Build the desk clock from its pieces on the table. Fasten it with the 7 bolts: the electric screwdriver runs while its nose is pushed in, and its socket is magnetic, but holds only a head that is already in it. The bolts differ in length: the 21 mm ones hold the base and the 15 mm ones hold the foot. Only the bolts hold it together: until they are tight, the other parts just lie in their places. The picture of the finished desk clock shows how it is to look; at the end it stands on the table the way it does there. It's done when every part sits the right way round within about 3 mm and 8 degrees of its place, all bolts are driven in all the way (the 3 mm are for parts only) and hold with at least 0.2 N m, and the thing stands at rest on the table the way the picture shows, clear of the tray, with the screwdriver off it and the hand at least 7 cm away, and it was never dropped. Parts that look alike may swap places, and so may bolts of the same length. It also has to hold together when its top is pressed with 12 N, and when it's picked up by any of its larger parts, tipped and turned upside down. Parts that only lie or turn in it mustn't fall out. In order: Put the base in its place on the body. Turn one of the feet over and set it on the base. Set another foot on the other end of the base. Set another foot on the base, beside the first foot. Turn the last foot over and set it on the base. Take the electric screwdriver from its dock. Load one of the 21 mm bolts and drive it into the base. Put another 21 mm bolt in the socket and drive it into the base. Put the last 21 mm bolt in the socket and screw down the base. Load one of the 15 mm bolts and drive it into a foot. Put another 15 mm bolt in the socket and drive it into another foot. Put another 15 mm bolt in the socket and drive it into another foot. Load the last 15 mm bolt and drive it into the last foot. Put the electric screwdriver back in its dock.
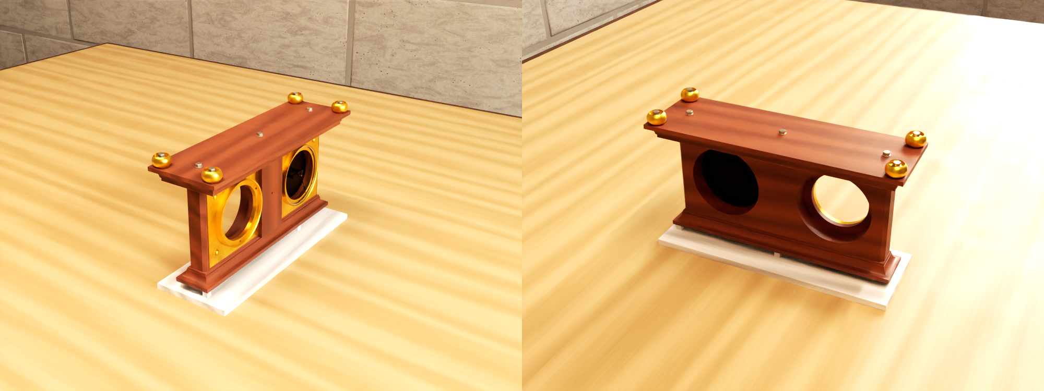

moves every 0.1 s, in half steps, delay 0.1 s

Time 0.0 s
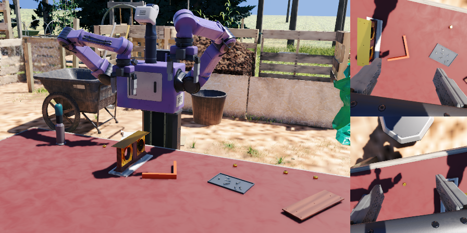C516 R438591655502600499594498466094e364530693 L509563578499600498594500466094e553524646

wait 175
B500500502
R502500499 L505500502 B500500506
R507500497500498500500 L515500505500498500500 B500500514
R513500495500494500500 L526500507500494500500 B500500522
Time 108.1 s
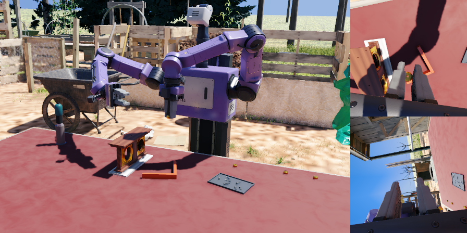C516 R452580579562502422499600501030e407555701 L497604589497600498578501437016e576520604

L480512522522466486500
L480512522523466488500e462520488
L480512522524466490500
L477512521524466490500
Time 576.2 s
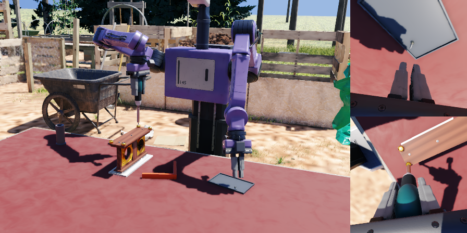C516 R462582610499600498440498420035e412528678 L559640527504590457600500510011e565514590

R500504500
R498504501
hold
hold
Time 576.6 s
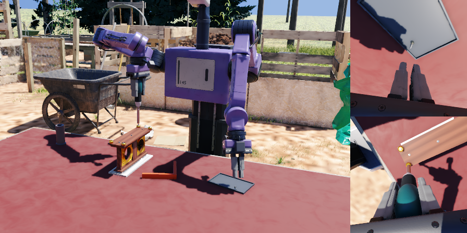C516 R462583610499600498440498420035e412528678 L559640527504590457600500510011e565514590

R500500500
hold
hold
hold
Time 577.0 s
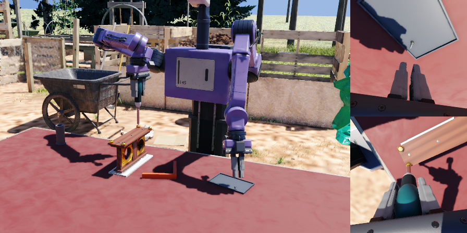C516 R462583610499600498440498420035e412528678 L559640527504590457600500510011e565514590

hold
hold
hold
hold
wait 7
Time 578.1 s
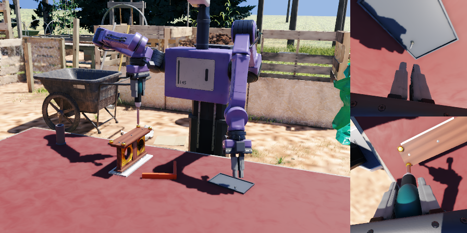C516 R462583610499600498440498420035e412528678 L559640527504590457600500510011e565514590

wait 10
R503498501
hold
hold
hold
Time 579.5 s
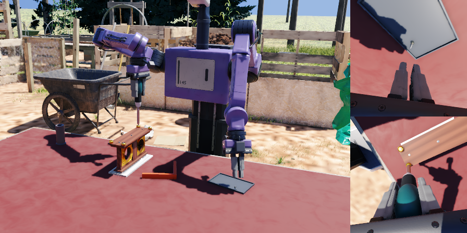C516 R462583610499600498440498420035e412528678 L559640527504590457600500510011e565514590

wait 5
R500500500
R500504500
R500508500
R501510502
R500512500
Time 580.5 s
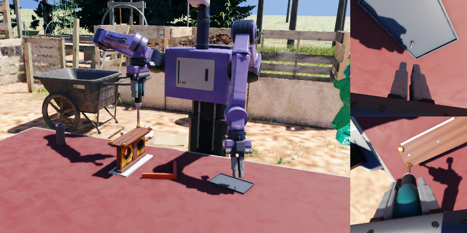C516 R462584610499600498440498420035e412529678 L559640527504590457600500510011e565514590

R500508500
hold
hold
R500508500
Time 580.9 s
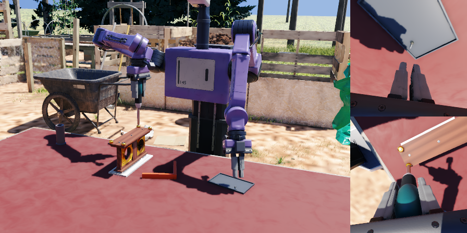C516 R463584610499600498440498420035e412529677 L560640527504590457600500510011e565514590

hold
hold
hold
R498506501
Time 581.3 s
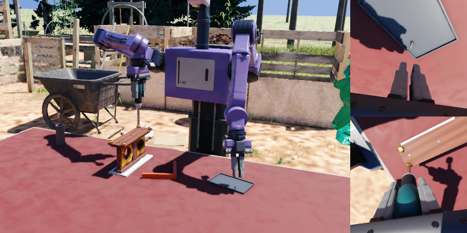C516 R463585610499600498440498420035e412529677 L560640527504590457600500510011e565514590

hold
R497508499
hold
hold
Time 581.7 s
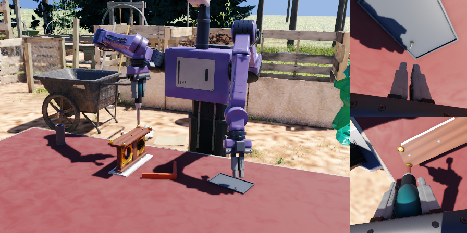C516 R462585610499600498440498420035e412529678 L560640527504590457600500510011e565514590

R499506498
hold
R502508499
hold
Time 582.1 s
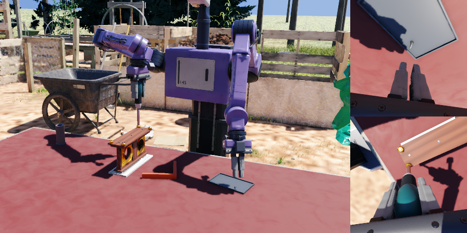C516 R462585610499600499440498420035e412529677 L560640527504590457600500510011e565514590

hold
hold
R500508500
hold
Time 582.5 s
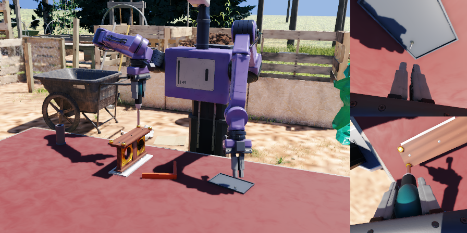C516 R463585610498600498440498420035e412529677 L560640527504590457600500510011e565514590

R499508503
hold
R498508501
hold
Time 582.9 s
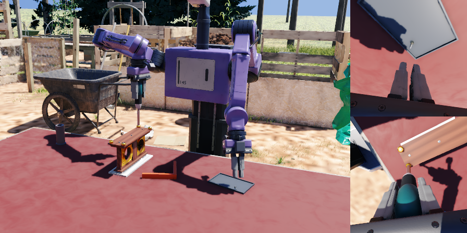C516 R463585610499600498440497420035e412529678 L560640527504590457600500510011e565514590

R499508498
hold
hold
R500508500
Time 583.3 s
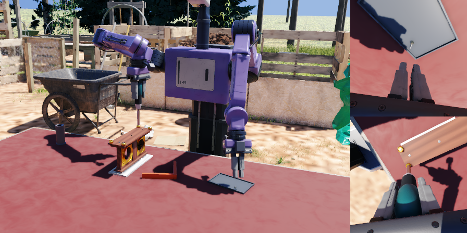C516 R463586610499600498440498420035e412529677 L560640527504590457600500510011e565514590

hold
hold
R500508500
hold
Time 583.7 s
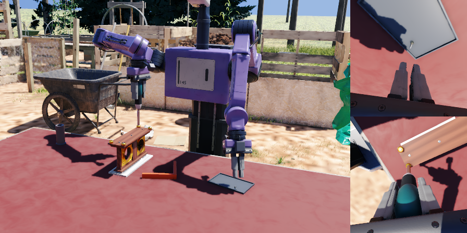C516 R463586610499600498440498420035e412529677 L560640527504590457600500510011e565514590

R500510500
hold
hold
hold
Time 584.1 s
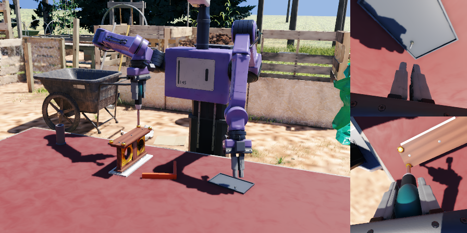C516 R463586610499600498440498420035e412529677 L560640527504590457600500510011e565514590

hold
hold
hold
hold
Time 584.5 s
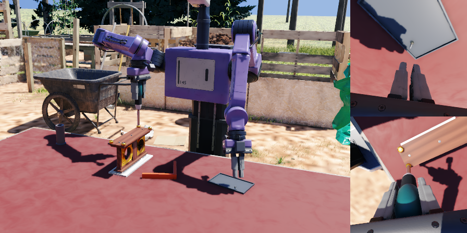C516 R463586610499600498440498420035e412529677 L560640527504590457600500510011e565514590

R498508501
hold
hold
R500508500
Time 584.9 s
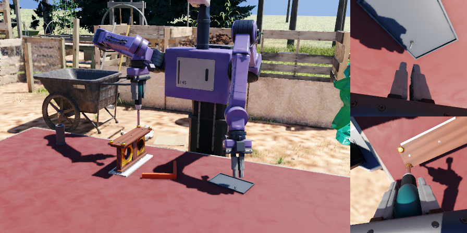C516 R463586610499600498440498420035e412529678 L560640527504590457600500510011e565514590

hold
hold
hold
hold
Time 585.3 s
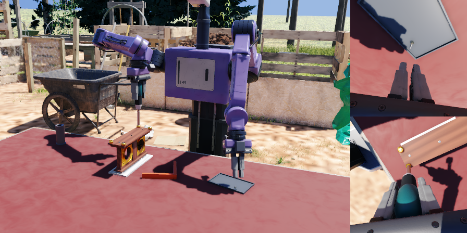C516 R463586610499600498440498420035e412529677 L560640527504590457600500510011e565514590

Re519454510
hold
hold
R500508500
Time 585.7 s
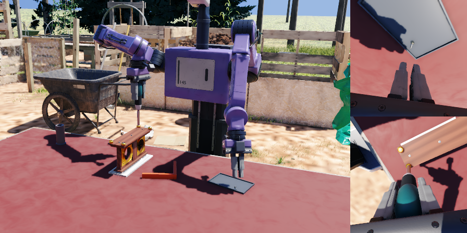C516 R462586610499600498440498420035e414524679 L559640527504590457600500510011e565514590

hold
hold
hold
hold
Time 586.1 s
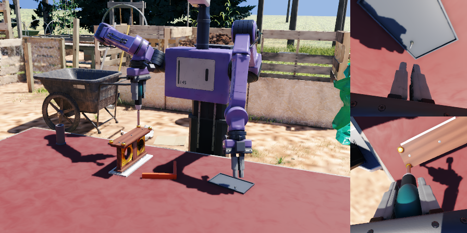C516 R463586610499600498440498420035e414523679 L560640527504590457600500510011e565514590

hold
hold
hold
hold
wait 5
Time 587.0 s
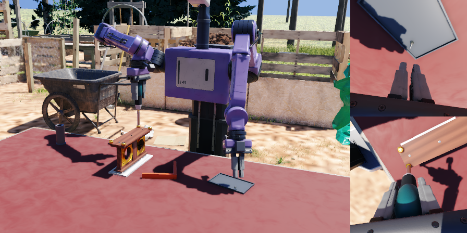C516 R463586610499600498440498420035e414523679 L560640527504590457600500510011e565514590

hold
hold
hold
hold
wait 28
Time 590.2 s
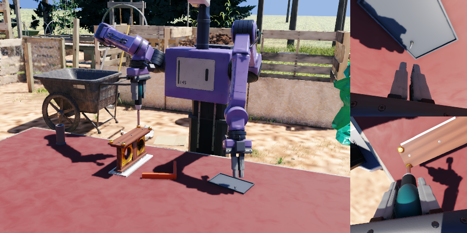C516 R463586610499600498440498420035e414523679 L560640527504590457600500510011e565514590

hold
hold
hold
hold
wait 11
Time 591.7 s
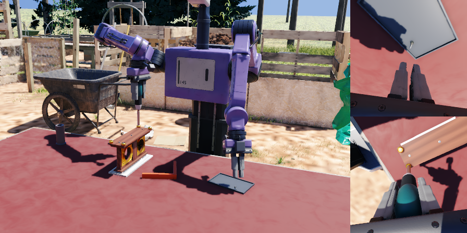C516 R463586610499600498440498420035e414523679 L560640527504590457600500510011e565514590

hold
hold
hold
hold
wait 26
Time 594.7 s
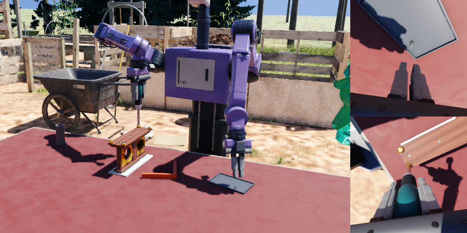C516 R463586610499600498440498420035e414523679 L560640527504590457600500510011e565514590

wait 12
R498506501 L500502500
R498492501 L498512501504502500500
R498476501 L498524505509504500500
R500460500 L498536508514506501500
R502450499 L498542510516506500500
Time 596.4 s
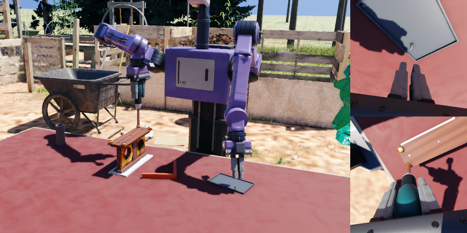C516 R462585610499600498440498420035e414523679 L559641528504591459600500509011e569515588

R503458501 L502538508512504501500e553534467
R501472502 L503530505507502501500
L500520500
L500514500
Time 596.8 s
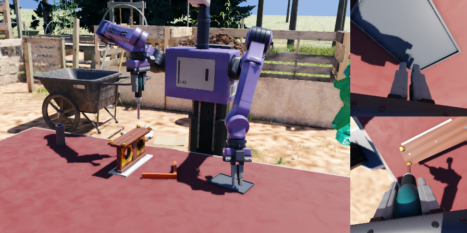C516 R463577610499600498440498420035e415520680 L559648529502594467600500506011e578521582

L500510500
hold
L500504500
hold
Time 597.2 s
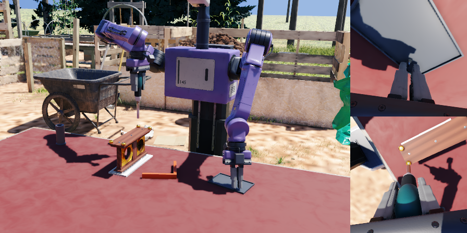C516 R462577610499600498440498420035e416520680 L559651529502594467600500506011e578523581

hold
hold
L501500502500500500496
hold
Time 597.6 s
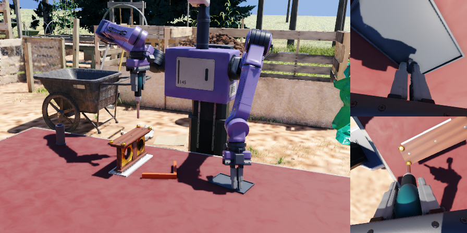C516 R462577610499600498440498420035e416520680 L559651529502594467600500506008e578523581

hold
hold
hold
L504500503
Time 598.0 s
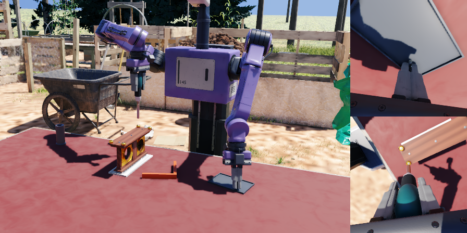C516 R462577610499600498440498420035e416520680 L559651529502594467600500506003e578523581

L506500506
L508500511
L507502512505500502500
L505502509516500500500
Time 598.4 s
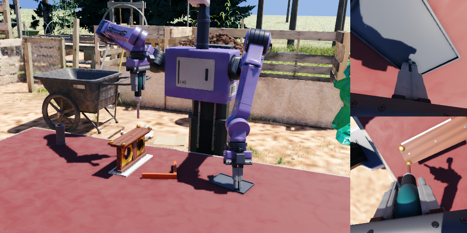C516 R462577610499600498440498420035e416520680 L560651530502594467600500506003e577522582

L505504504526500502500
L506506503535500502500
L506506503535500502500
L502506504529500503500
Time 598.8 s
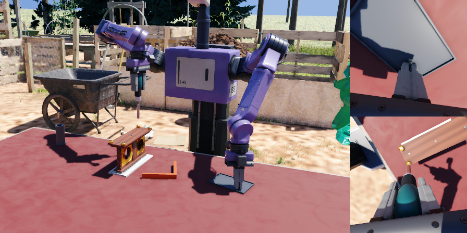C516 R463577610499600498440498420035e415520680 L561652532501599483600500506003e592528579

L499506503517500502500
L498506501
L498504501
L498504501500500500500
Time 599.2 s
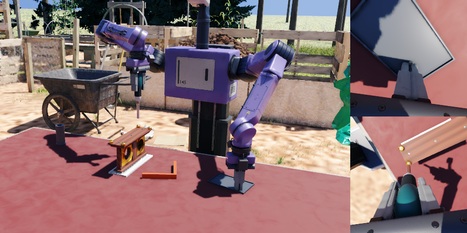C516 R462577610499600498440498420035e416520680 L561652532500600494600500506003e597534577

hold
R500498500
hold
L500504500500500500500
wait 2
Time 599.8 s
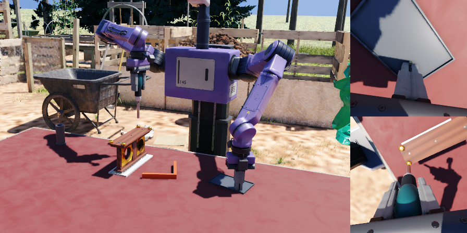C516 R462577610499600498440498420035e416520680 L561652532501600494600500506003e597534577

hold
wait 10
L500504500500500500497
hold
hold
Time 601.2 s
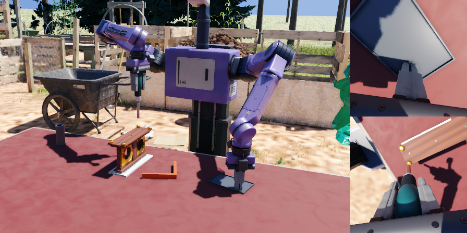C516 R462577610499600498440498420035e416520680 L561652532500600495600500506002e597534577

hold
hold
L500504500498500501507
hold
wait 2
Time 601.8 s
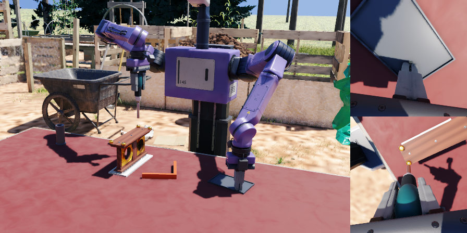C516 R462577610499600498440498420035e416520680 L561652532500600494600500505002e598534577

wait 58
R503498496 L501500502
R511498492 L499494503
R525498482 L497484504502500499500
R544500472 L492468506506498499500
R562500458 L484458513514496501500
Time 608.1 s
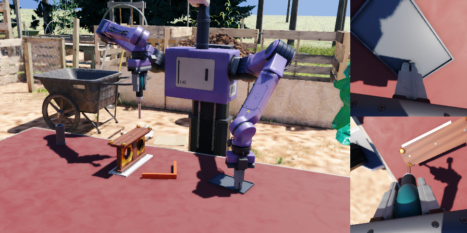C516 R465577608499600499440498420035e417519678 L561651533500600495600500506002e598533577

R578500447 L473452526524492503500
R590500439 L464452535531490504500e504502500
R597500435 L455456544537488505500
R599500434 L452462550541486505500
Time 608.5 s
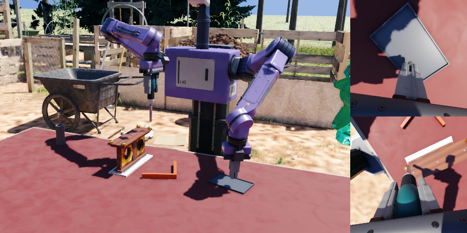C516 R479577598498600499440498420035e424517666 L555642538499600509599500510002e598531578

R599498434 L449464552542486507500
R595496436 L447464553544486506500
R586496441 L447464553543486509500
R573496450 L448466551543486509500
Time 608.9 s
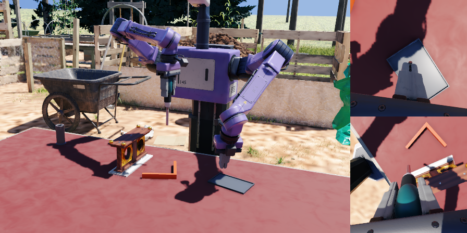C516 R497577586499600499440498420035e439517651 L546635548493594534598500519002e596533577

R553496463 L448470551542484511500
R532498476 L447472549542486511500e490534490
R514498488 L444472548541486512500
L446472547541486512500
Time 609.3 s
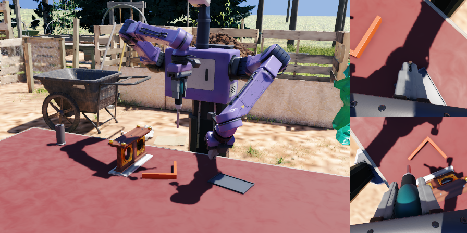C516 R506577580499600499440498420035e450519643 L536629557483581556596501528002e593537575

L446474547542486514500
L446476547542484514500
L445474545541484517500
L445474545539486518500
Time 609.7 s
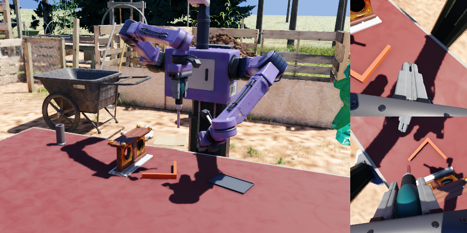C516 R506577579499600498440498420035e450519643 L526623566471562573593500537002e591543574

L446476543539486518500
L446480543539486518500
L446482543538484521500
L449484541536484521500
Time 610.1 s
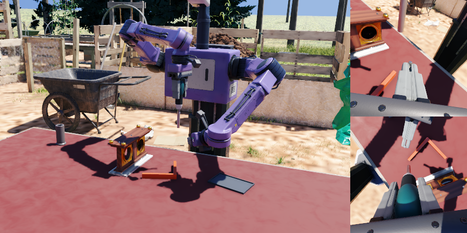C516 R506577579499600498440498420035e450519643 L515619574458539582589500545002e589550573

R501498502 L453486536533486519500
L461490530526488515500
L471494522520492512500
L482496514514494509500
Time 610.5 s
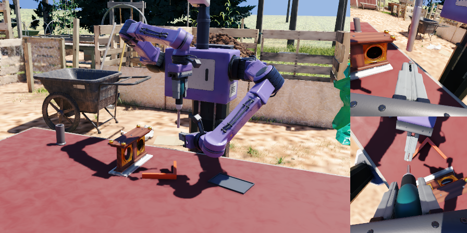C516 R506577579499600498440498420035e450519643 L507616580448517584585500552002e589557572

hold
hold
hold
hold
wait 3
